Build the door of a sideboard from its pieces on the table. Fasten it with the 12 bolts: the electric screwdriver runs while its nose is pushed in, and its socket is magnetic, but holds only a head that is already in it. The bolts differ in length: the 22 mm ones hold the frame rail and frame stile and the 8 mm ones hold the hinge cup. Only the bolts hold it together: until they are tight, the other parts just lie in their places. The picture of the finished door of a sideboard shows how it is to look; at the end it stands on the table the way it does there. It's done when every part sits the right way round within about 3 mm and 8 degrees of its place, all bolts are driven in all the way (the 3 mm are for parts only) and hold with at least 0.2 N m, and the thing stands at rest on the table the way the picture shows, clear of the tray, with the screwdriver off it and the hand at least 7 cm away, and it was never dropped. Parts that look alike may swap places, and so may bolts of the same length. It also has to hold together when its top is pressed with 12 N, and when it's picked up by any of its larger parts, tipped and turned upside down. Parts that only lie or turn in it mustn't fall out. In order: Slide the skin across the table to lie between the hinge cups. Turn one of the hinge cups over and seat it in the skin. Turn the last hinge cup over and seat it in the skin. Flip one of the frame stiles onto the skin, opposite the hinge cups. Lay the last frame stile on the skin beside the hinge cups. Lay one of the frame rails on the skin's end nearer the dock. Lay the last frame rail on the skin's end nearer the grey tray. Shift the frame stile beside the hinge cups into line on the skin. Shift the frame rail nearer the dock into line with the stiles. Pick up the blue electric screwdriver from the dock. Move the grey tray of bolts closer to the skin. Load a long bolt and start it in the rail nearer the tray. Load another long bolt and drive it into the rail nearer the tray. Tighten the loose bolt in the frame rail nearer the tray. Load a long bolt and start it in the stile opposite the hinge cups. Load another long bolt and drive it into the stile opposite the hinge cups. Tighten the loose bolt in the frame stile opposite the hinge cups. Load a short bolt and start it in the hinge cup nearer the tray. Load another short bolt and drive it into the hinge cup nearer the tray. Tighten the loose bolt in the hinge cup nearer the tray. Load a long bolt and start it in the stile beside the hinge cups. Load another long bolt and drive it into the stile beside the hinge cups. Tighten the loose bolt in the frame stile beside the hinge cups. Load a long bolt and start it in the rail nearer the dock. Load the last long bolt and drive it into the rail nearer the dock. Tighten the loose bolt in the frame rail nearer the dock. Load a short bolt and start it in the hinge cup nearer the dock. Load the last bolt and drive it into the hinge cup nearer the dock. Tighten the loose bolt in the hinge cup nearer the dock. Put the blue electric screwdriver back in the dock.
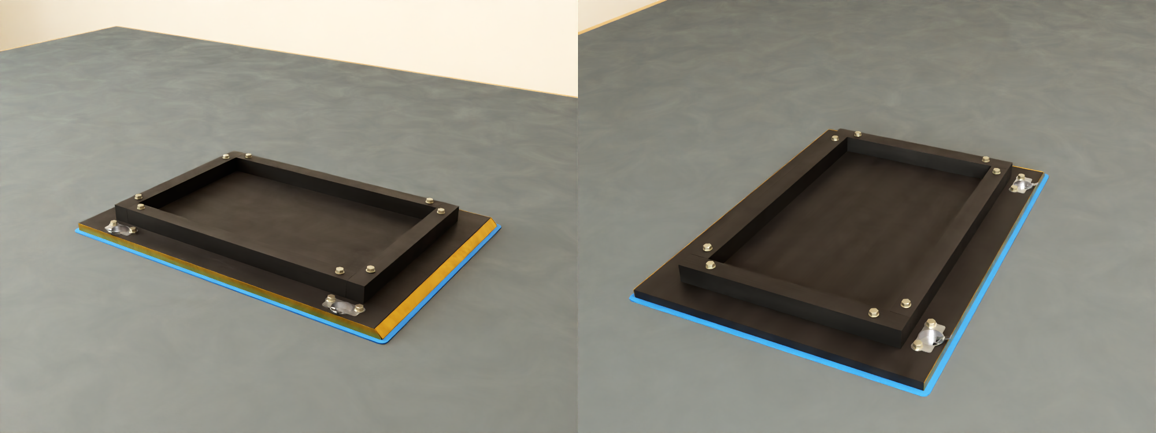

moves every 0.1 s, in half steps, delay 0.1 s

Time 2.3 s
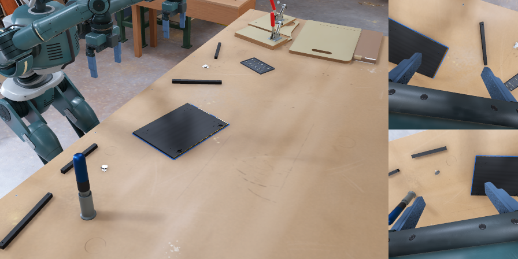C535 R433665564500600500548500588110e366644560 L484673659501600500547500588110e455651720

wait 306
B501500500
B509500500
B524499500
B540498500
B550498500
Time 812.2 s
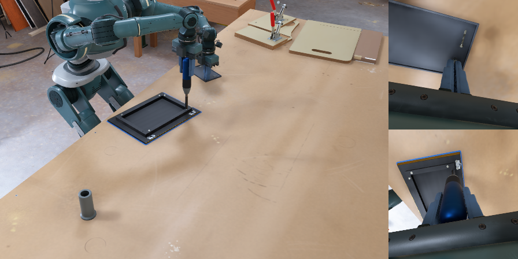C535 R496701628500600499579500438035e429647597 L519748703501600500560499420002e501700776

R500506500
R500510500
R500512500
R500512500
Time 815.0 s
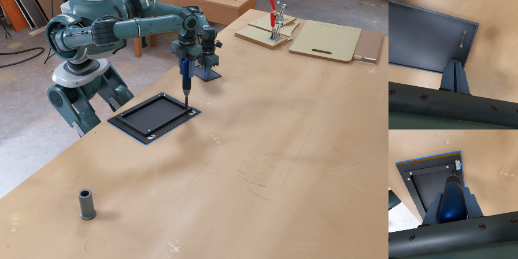C535 R496703628500600499579500438035e429648597 L519748703501600500560499420002e501700776

hold
hold
hold
hold
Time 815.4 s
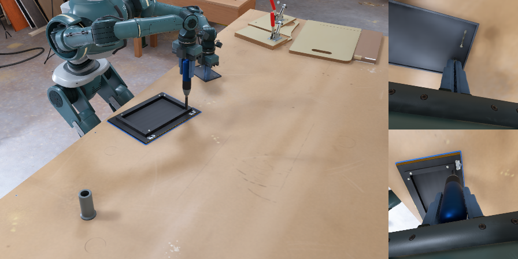C535 R496703628499600499579500438035e429648597 L519748703501600500560499420002e501700776

hold
R500508500
hold
hold
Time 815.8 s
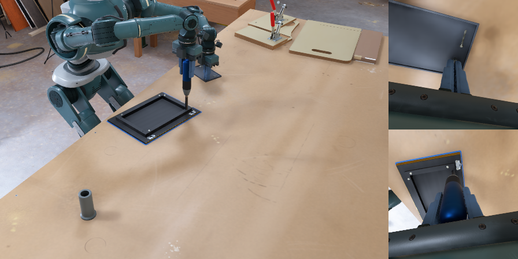C535 R496703628500600499579500439035e429648596 L519748703501600500560499420002e501700776

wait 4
R500508500
hold
hold
hold
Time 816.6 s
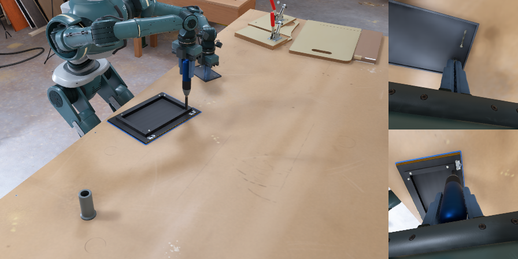C535 R496703628500600499579500438035e429648596 L519748703501600500560499420002e501700776

hold
hold
hold
hold
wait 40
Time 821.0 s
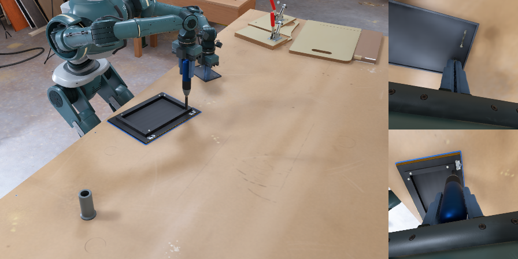C535 R496703628500600499579500438035e429648596 L519748703501600500560499420002e501700776

hold
hold
hold
hold
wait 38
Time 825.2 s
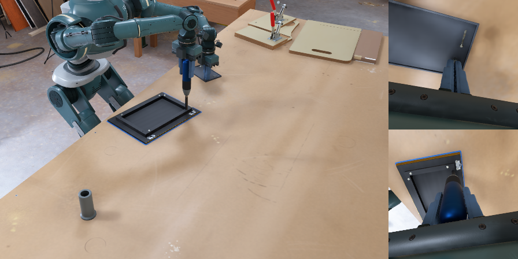C535 R496703628500600499579500438035e429648596 L519748703501600500560499420002e501700776

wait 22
L500500500
R500506500 L500494500
R500498500 L502484498498502500500
R500490500 L503474494496506496500
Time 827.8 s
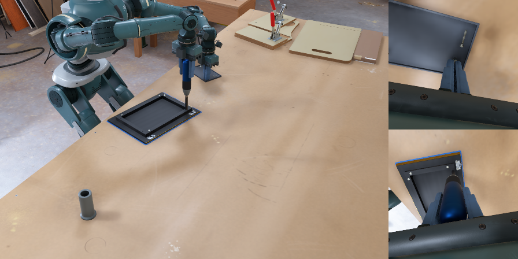C535 R496703628500600499579500438035e429648596 L518747703501600500560499420002e502699776

R498478504 L507470487493512491500
R499462512 L510470479488520483500
R497444526e502470522 L513472471482528478500
R496440543 L516476462475536472500
